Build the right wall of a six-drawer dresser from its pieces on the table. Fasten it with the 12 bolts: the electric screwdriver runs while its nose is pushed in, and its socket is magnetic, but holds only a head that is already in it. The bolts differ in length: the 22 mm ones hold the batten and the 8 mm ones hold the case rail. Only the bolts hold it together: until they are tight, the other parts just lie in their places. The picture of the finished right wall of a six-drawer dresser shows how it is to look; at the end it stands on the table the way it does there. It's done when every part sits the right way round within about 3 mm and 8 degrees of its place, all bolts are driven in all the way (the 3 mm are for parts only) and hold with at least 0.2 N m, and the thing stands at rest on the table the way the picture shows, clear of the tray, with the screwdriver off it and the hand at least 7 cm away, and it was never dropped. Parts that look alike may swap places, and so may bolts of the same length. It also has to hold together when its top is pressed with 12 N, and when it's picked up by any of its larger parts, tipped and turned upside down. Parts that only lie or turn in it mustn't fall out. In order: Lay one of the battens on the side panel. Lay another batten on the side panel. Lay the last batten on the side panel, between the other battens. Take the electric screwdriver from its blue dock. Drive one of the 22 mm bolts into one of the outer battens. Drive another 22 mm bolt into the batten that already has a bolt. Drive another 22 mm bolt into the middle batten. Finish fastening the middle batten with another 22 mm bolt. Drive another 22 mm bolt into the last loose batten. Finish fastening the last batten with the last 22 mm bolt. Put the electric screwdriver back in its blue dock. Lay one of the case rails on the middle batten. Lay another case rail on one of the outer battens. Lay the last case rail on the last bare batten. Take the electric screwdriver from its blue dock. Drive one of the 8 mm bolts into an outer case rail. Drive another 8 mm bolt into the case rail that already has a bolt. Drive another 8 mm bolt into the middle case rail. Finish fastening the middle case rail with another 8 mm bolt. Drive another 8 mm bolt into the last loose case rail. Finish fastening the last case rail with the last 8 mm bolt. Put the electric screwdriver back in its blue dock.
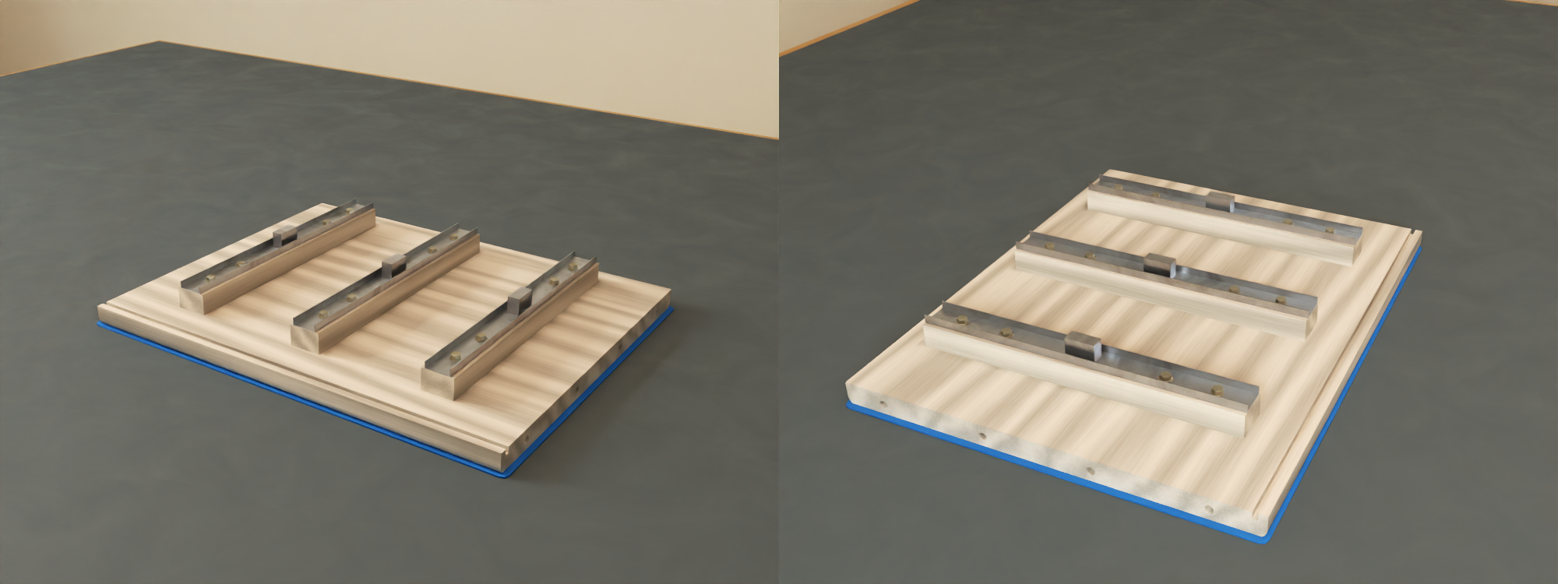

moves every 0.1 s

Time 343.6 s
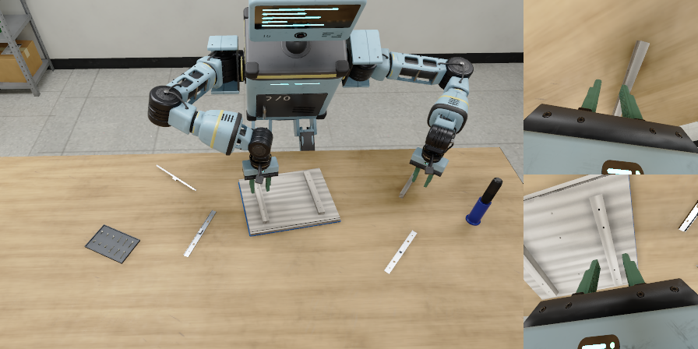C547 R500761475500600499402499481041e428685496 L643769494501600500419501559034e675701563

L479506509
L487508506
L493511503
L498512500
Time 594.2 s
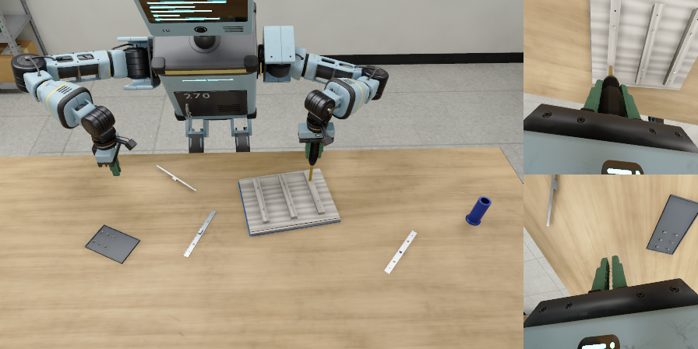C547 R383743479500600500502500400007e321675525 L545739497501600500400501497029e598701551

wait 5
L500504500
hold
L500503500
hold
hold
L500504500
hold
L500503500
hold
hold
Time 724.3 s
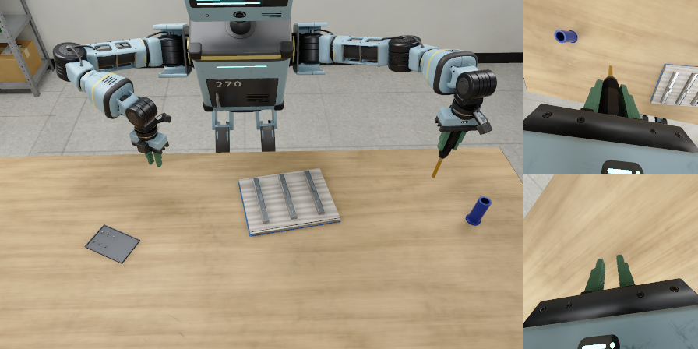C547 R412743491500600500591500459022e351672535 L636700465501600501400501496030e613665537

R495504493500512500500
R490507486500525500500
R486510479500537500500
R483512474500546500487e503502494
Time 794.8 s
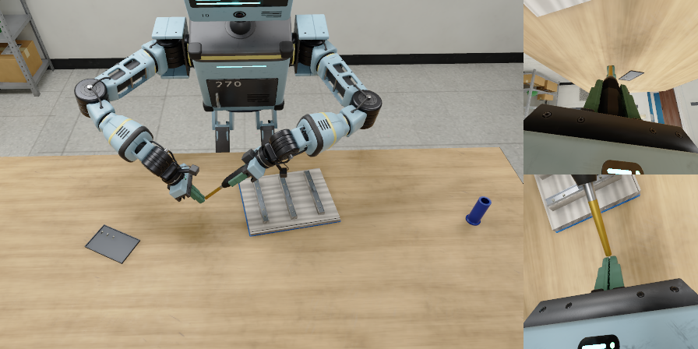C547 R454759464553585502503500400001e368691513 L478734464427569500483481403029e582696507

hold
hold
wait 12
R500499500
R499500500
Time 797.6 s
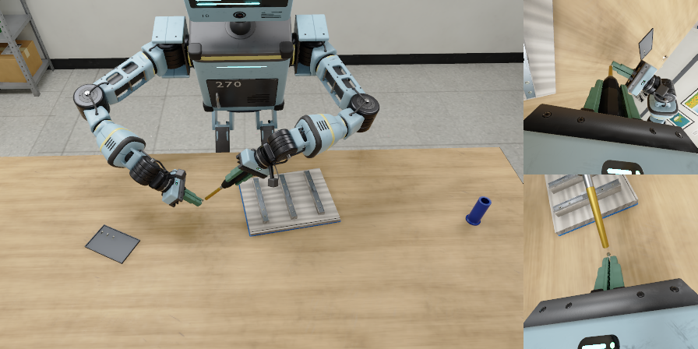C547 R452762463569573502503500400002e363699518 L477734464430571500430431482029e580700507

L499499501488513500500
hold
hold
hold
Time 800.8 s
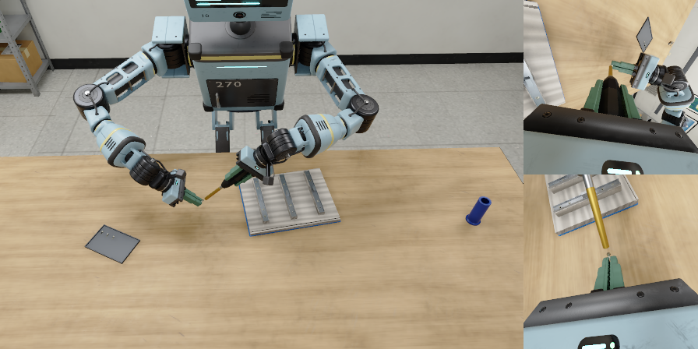C547 R452762464569573502503500400002e363699518 L477734465430571500429430499029e580701507

R504498501501500500500
R505497502
R504496502
R503497501
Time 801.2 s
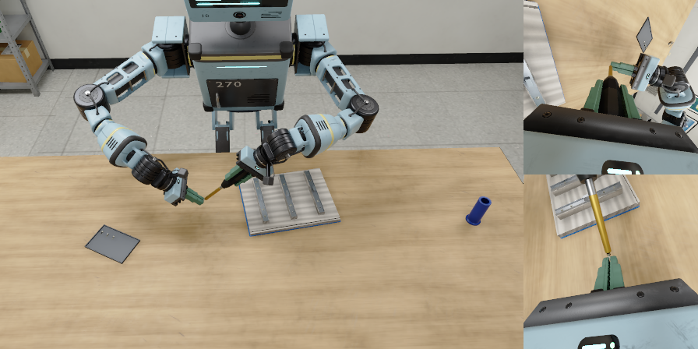C547 R453760464569573503503501400002e364699518 L477734464430571500429430499029e580701507

R502498500
R502498500
R502498501
R503499501
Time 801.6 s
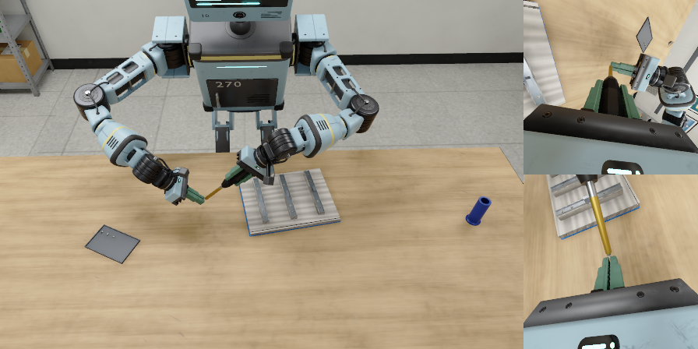C547 R454760464568573503503501400002e364699518 L477734465430571500429430499029e580701507

R503499499
R503499499500500500500
R502500501500500501500
R502499501500500504500 L499500501502497501500
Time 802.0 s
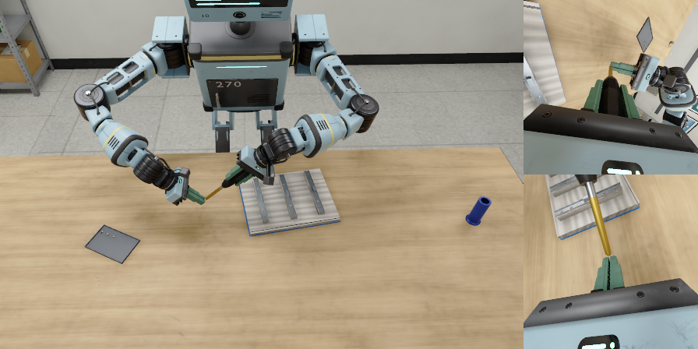C547 R454760464568574502503501400002e365698517 L477734465430572500428430499029e580701507

R502498500499500508500 L499500500506493501500
R501497500499500510500e508483490 L499500500512488501500
R501496500500500511500 L499501500518482502500e501497500
R500496500500500509500 L499501501522477502500
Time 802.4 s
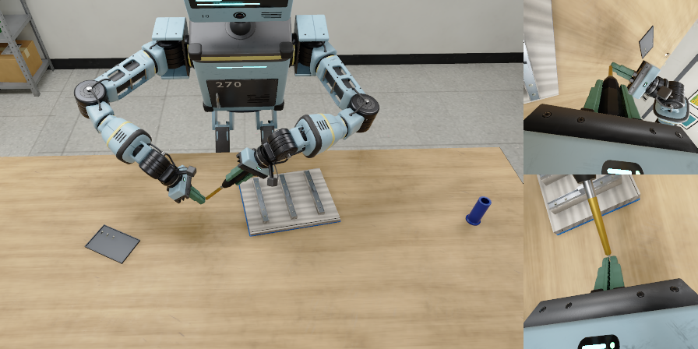C547 R454760464556583502503501400002e367692514 L477734464430571500431432475029e581700507

L499500501524475501500
L499502501525475501500
L499501501525475502500
L499501501525475502500
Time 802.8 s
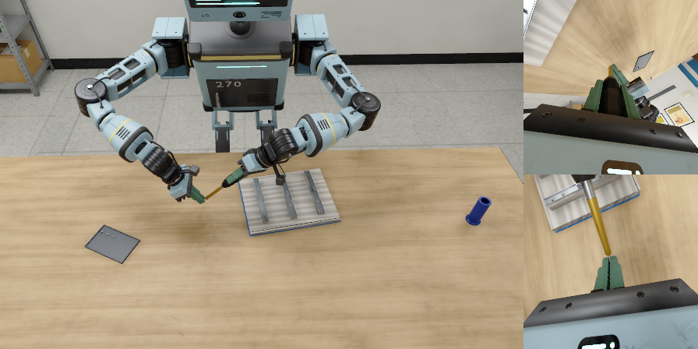C547 R454760464553585502503500400002e368690513 L478734464429570500450449430029e582699507

L499501501525475501500e500493499
L498501501524476501500
L499501500521479501500
L500501500515485501500
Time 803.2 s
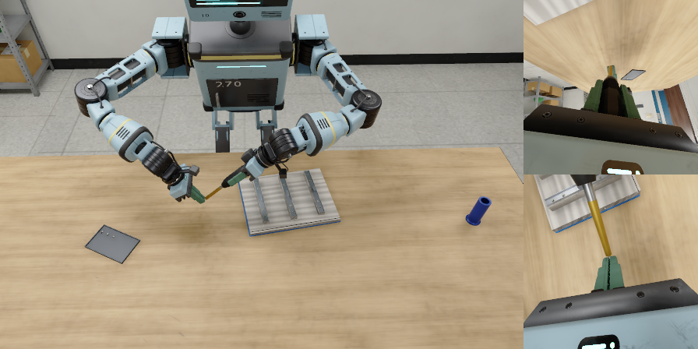C547 R454760464553585502503500400001e368690513 L478734464428570499479477405029e582696507

L500501500508493501500
hold
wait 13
R502498500
hold
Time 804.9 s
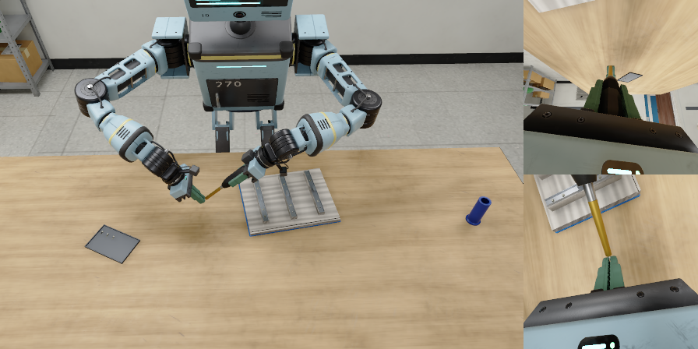C547 R454759464553585502503500400002e368690513 L478734464428569500485484403029e582696507

R503497500
hold
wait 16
R501499500
R499500500
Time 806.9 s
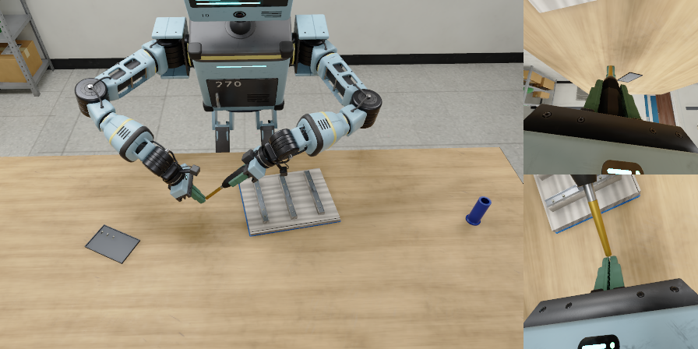C547 R454759464553585502503500400002e369690513 L478734464428569500485484403029e582696507

R498501500
R497502500
R496503500 L499500500494506500500
R495504500 L500499500483516499500
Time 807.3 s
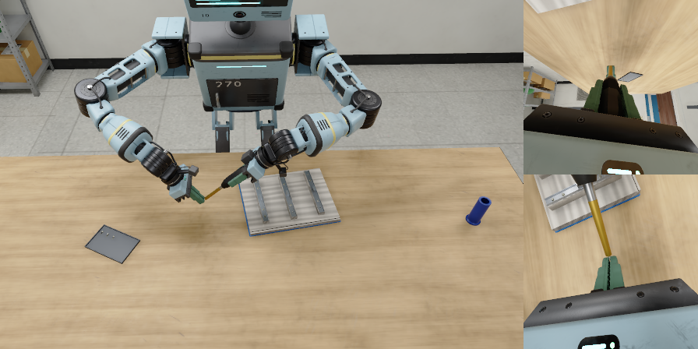C547 R453760464554584502503500400002e368691513 L477735464428569499482480404029e582697507

R495505500500500498500 L501498499476523499500
R494506500500500493500 L502498499475526499500e499502500
R496505499500500489500 L501498499475526499500
R497504499501500487500 L499498500475524499500
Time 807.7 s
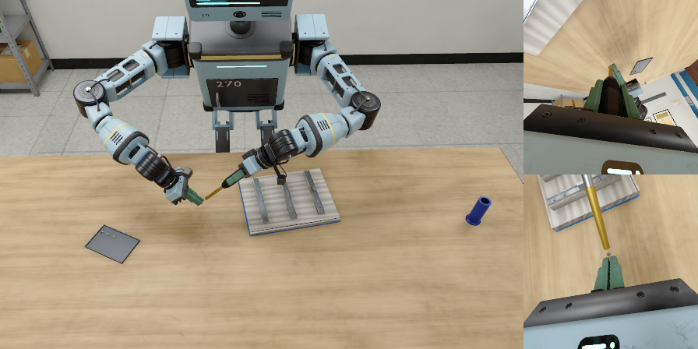C547 R452762464561579502503500400001e365695516 L477734464429570500450450429029e581698507

R498502500501500490500 L499499500476524499500
R499501500500500495500 L500499500476525499500
L500498500475525500500
L500499501475524500500e499502500
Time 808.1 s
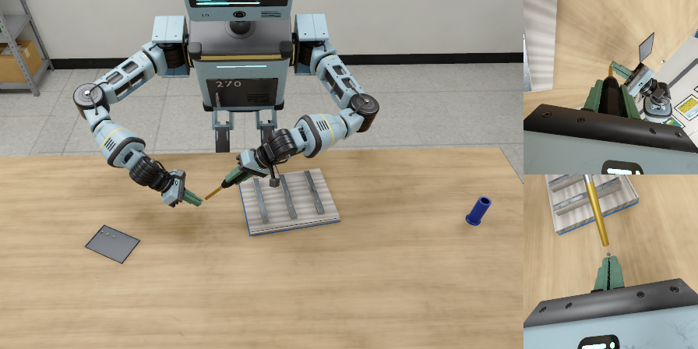C547 R451762464569573502503500400002e363699518 L477734464429571500431432474029e580701507

L499499500481518499500
L499499500491509499500
hold
hold
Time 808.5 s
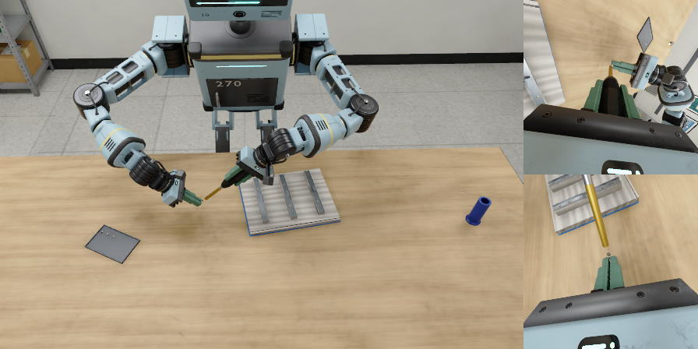C547 R451762464569573503503500400002e363699518 L477734465430572500428430498029e580701507

R500500500 L501499500500500501500
hold
hold
hold
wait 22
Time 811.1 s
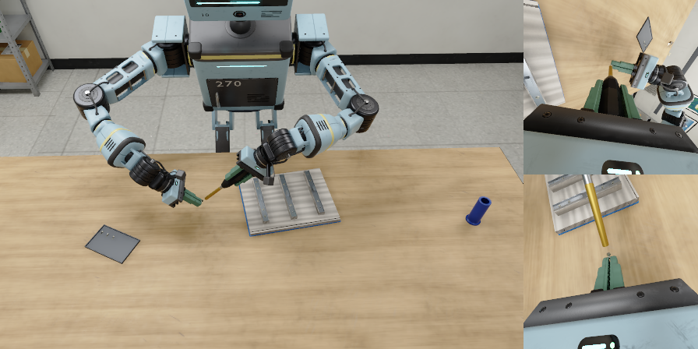C547 R451762464569573503503500400002e364699518 L477734465430571500429430498029e580701507

R504498501
R507496501
R507495501
R505496501
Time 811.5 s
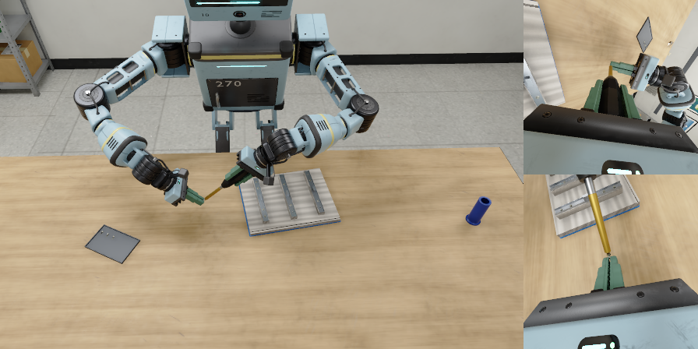C547 R454761464569573502503500400002e364698518 L477734465430571500429430498029e580701507

R503497501
R502498500
R502498501
R502499501
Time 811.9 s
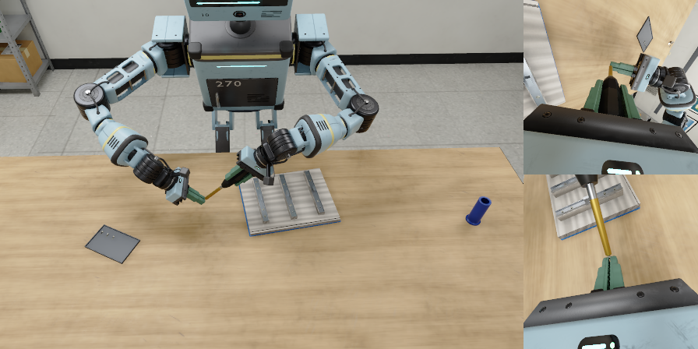C547 R454760464568573502503500400002e364698517 L477734465430571500429430498029e580701507

R502499499500500500500
R502500498
R502500500500500501500 L499500500
R502499503500500503500 L499500500501499501500
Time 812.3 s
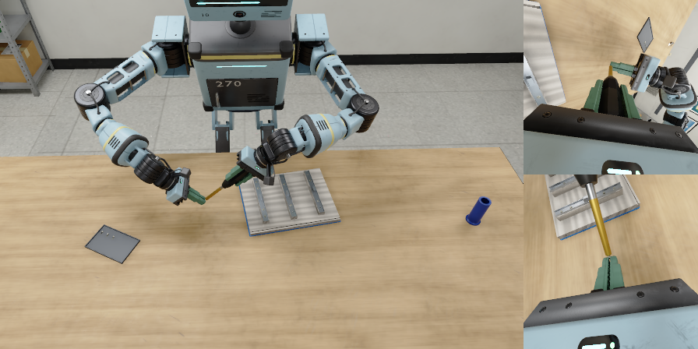C547 R455760464567574502503501400002e365697517 L477734465430572500428430498029e580701507

R501498502500500506500 L499499500504496501500
R501498501500500509500 L499499500509490501500
R500497500500500511500 L499500500515483501500
R500497501500500510500 L499500500520479502500
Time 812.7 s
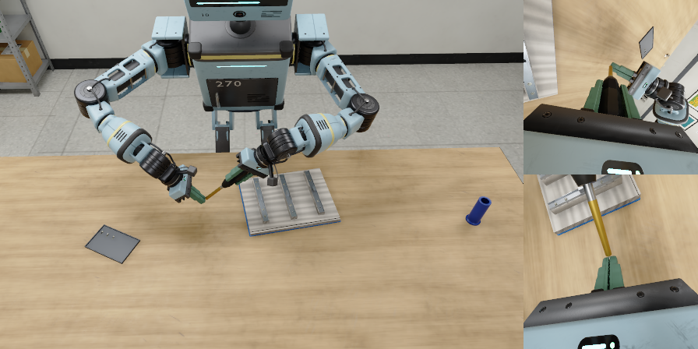C547 R454760464556583502503501400001e367693514 L477734465430571500431432474029e580700507

R501498501500500506500 L500500500523476502500
L500501500524475501500e502494499
L499501499525474501500
L499501499525474502500
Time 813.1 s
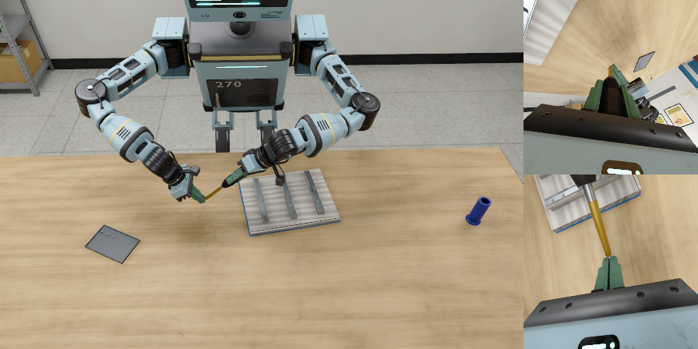C547 R454760464553585502502501400001e368691513 L477734464429570501450450429029e581699507

L500500500525474502500
L500500500524475502500
L499500501521478501500
L499500501517482501500e501493500
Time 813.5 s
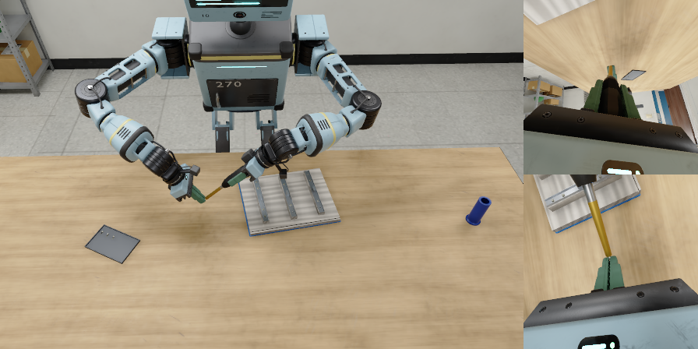C547 R454760464553585502502501400001e368691513 L478734464428570500478478405029e582697507

L499500500510489501500
hold
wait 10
L499500500
hold
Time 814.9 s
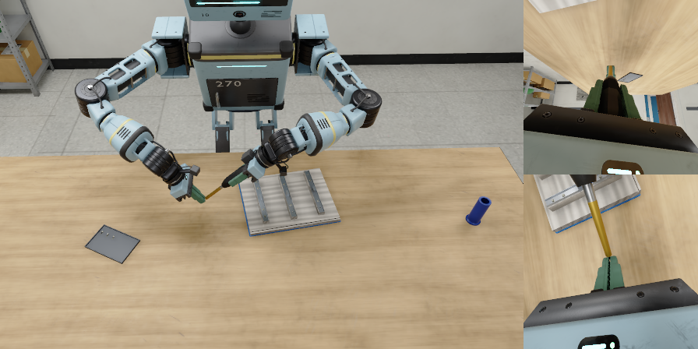C547 R454760464553585502502501400002e368691513 L478734465428570500484483403029e582696507

hold
hold
R502500501500499499514
R502500501500499499507
R500501500500500500500
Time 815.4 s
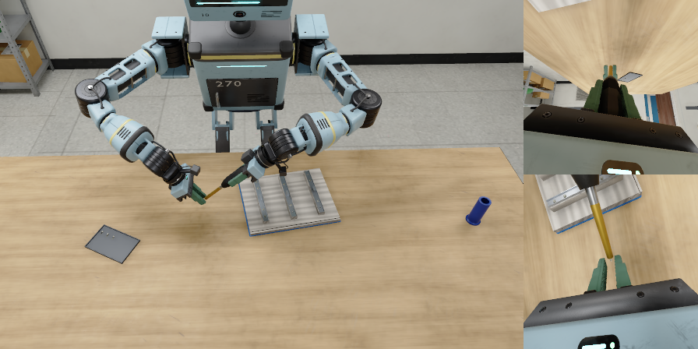C547 R455760465553585502503501400013e368691513 L477734464428569499485483403029e582696507

hold
hold
hold
R498497500
R490490497499499501500
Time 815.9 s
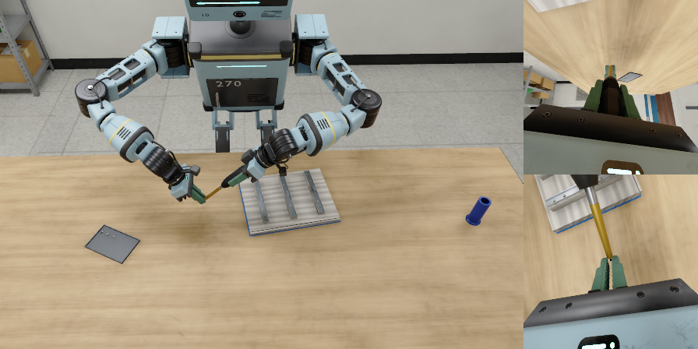C547 R454759464553585502503501400007e368691513 L477734464428569499485483403029e582696507

R479487493497496502500 L503497500
R465494490495490506500 L510492499498503498500
R455503487493485509500e492495506 L520487497494507494500
R449508483492483510500 L531484496488515488500
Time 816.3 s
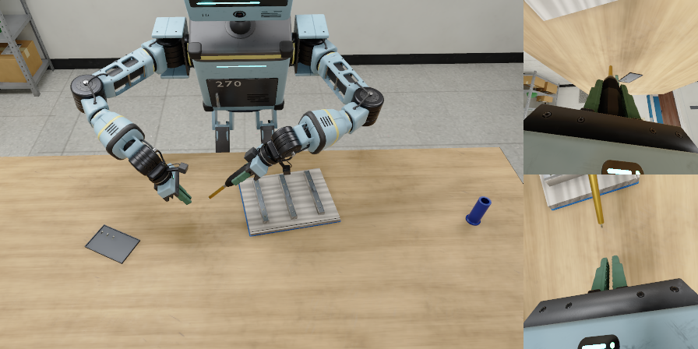C547 R440757460546589502517494402007e365688516 L482732464431572500479480404029e584694508

R447510482492483510500 L538483495483523483500e506474502
R447507481492483510500 L542482494482527481500
R449507482493482511500 L542487495484528480500
R448507481494482511500 L543492495486530480500
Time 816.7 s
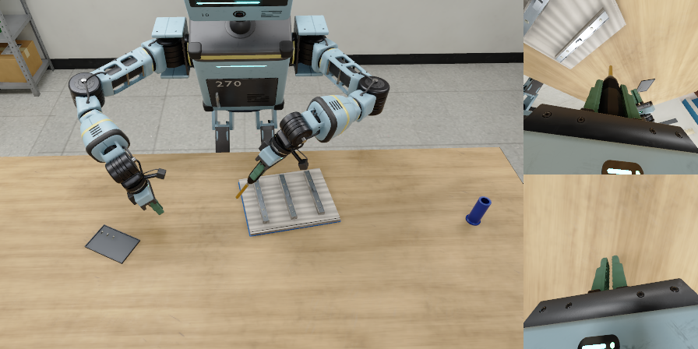C547 R418761453532595502543488410007e363688517 L499725462453588502440469426029e586684509

R447506480494481511500 L542494494488531480500
R448508481495481511500 L542498495490532480500e498483500
R450509482496481510500 L540501495492532480500
R449508481497481511500e510501491 L538502494495530481500
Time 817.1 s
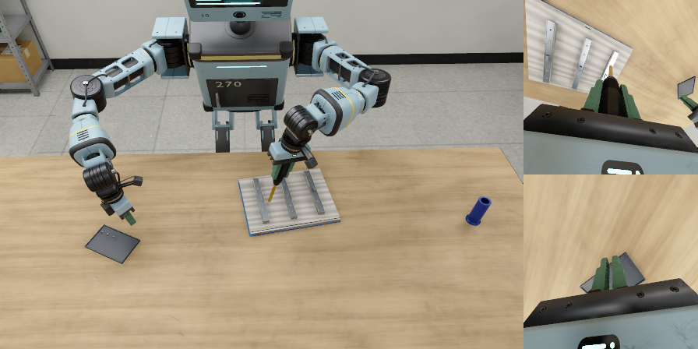C547 R395764445517599502567490427007e365690516 L517724460482598502407483467029e586677509

R451507480497482511500 L533504494497527484500
R456507482497484510500 L524506496498519488500
R463509487498486508500 L514507498499511493500
R475510492499490505500 L505504500500505497500
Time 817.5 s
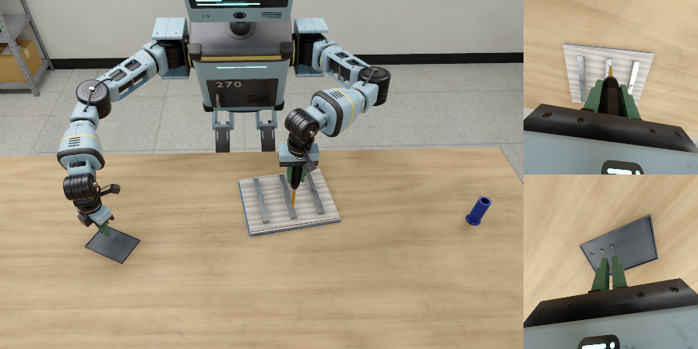C547 R376767437503600501584498446007e370692512 L527727458500600502400500496029e585676509

R486510496499495503500 L501501500
R494505498499498502500 L500499500
hold
R500500500
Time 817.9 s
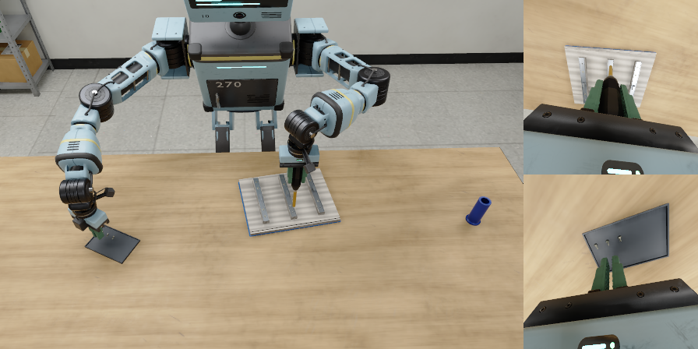C547 R372770436500600500587500450007e371693511 L527727458501600502400501497029e585676509

hold
hold
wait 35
R503506504500501500500 L500505502
R506513508500502500500 L500511505
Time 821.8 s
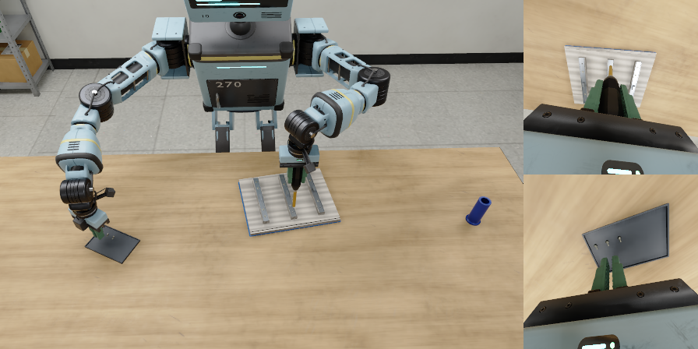C547 R372771437500600500586500449007e371694511 L527728458501600502400501497029e585677509

R505515508 L500514505e503503501
R503512505500501500500 L500512504
R501509503 L500510503
R501508501 L500507501
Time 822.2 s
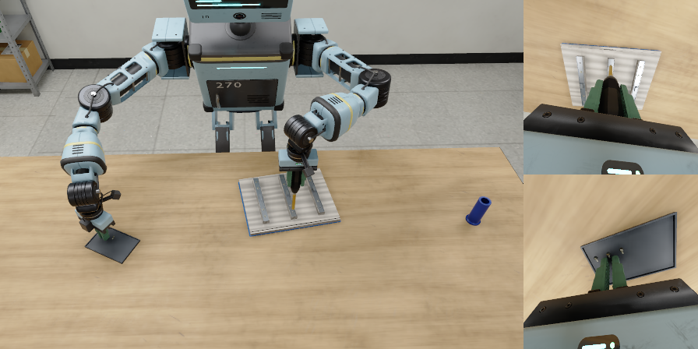C547 R374776439500600500585500448007e369696512 L527734460501600502400501497029e587678509

R500506501 L500505500
L500503500
L500502501
L500502500
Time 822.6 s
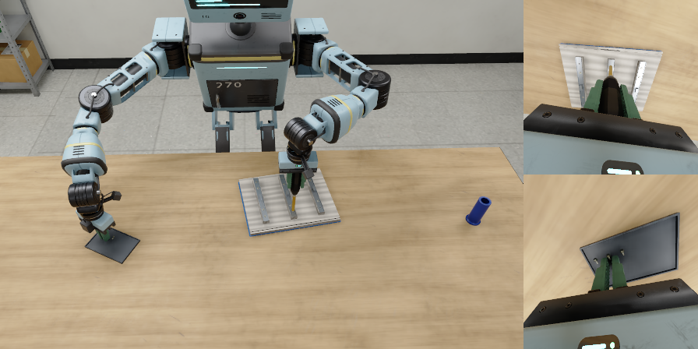C547 R374777440500600500585500448007e369696512 L527736460501600502400501497029e587679509

hold
L499500500
R500502500500500500493
hold
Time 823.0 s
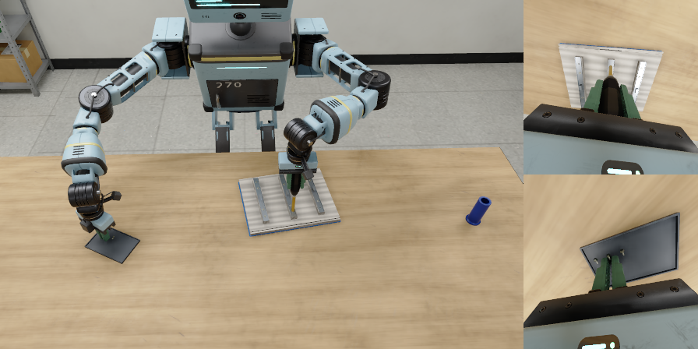C547 R374777440500600500585500448002e369696512 L527736460501600502400501497029e587680509

hold
hold
hold
hold
hold
hold
hold
hold
hold
L500500500
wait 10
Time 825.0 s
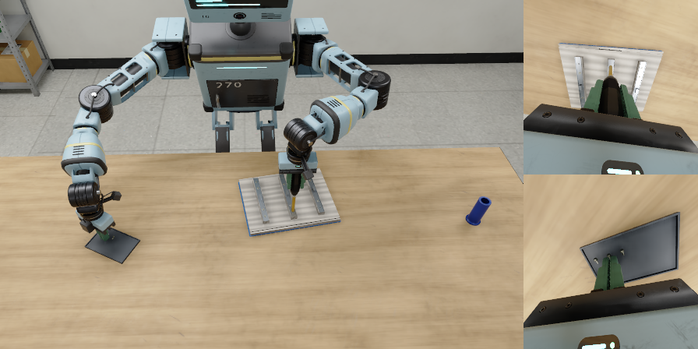C547 R374777440500600500585500448002e369696512 L527736460501600502400501497029e587680509

hold
hold
hold
L500499499
hold
L500499500
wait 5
L500500500
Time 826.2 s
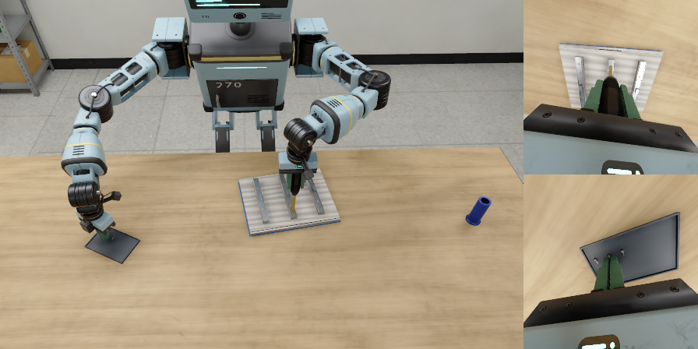C547 R374777440500600500585500448002e369696512 L527736460501600502400501497029e587680509

L500502500
L500504500
L500504500
L500505500
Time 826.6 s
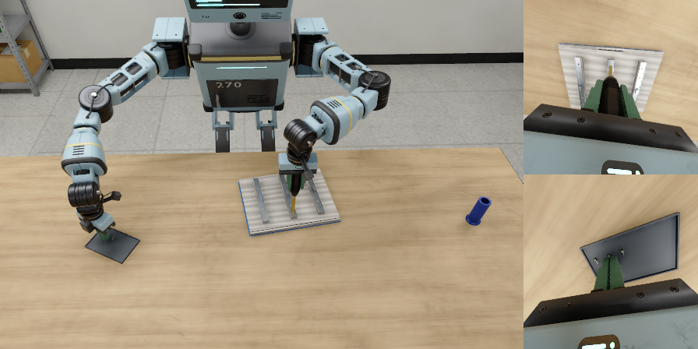C547 R374777440500600500585500448002e369696512 L527737460501600502400501497029e587680509

hold
hold
hold
hold
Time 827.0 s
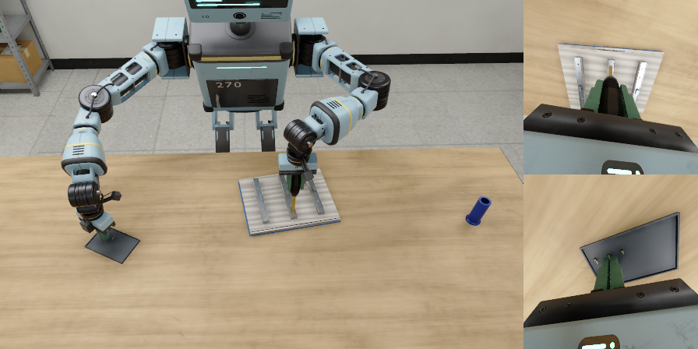C547 R374777440500600500585500448002e369696512 L527738460501600502400501497029e587681509

hold
hold
hold
hold
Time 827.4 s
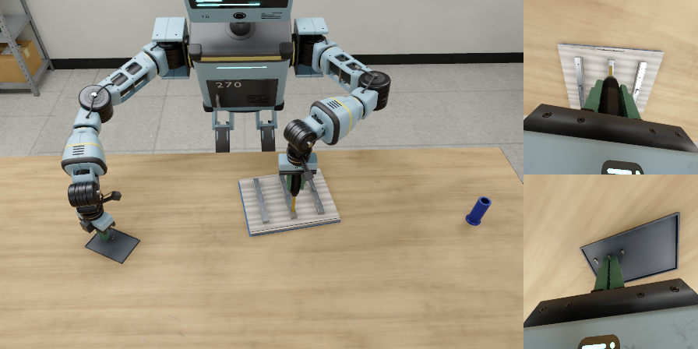C547 R374777440500600500585500448002e369696512 L527738460501600502400501497029e587681509

hold
hold
L500504500e499533499
hold
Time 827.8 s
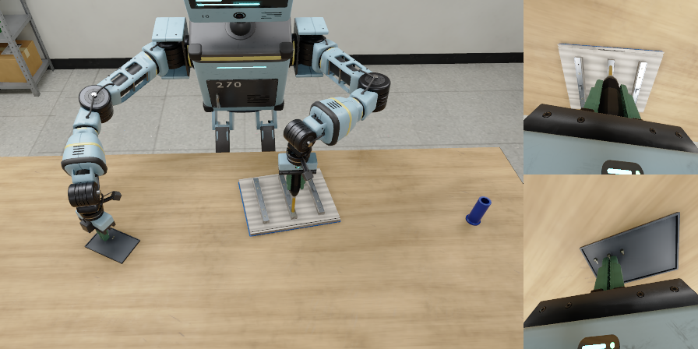C547 R374777440500600500585500448002e370696512 L527737460501600502400501498029e587686509

hold
hold
R501495501
R503484501501501499500
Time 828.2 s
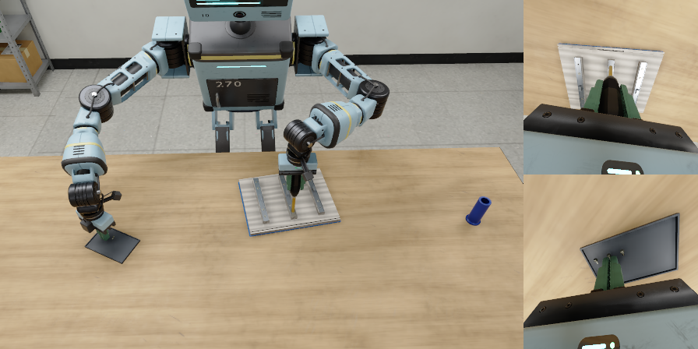C547 R374777440500600500585500448002e369696513 L527738460501600502400501497029e587689509

R513474503501505496500
R528471509501511492500
R539472513502515488500 L500504500
R544475514503518486500e489488510
